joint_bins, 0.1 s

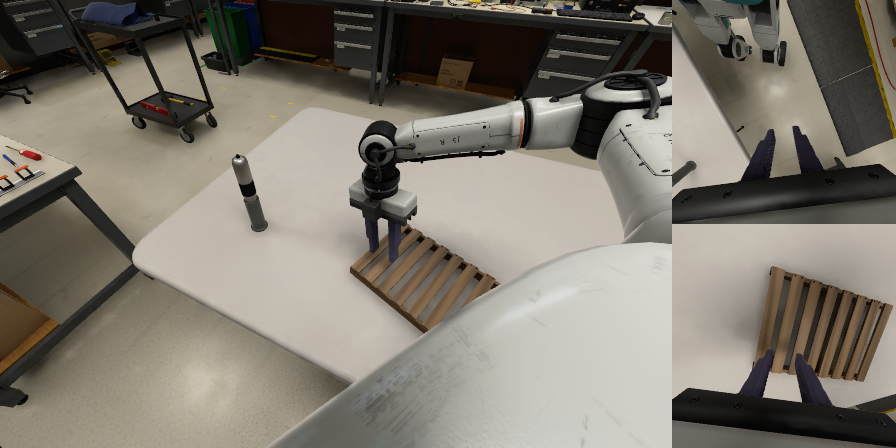R joints 86 60 -105 102 -90 83 114, 393 -331 84, -19 -4 -98, -93 -30 20, 41. L joints 108 61 -92 117 -76 98 -107, 386 263 281, 0 0 -100, -26 96 0, 33. Torso joints 380. Base. Head -32 48. Camera 137 -42 587, 57 -35 -74, -53 -85 0

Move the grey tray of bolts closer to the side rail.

132 132 131 131 129 131 108 161 128 128 128 128 128 128 128 65 128 128 128 128 128 128
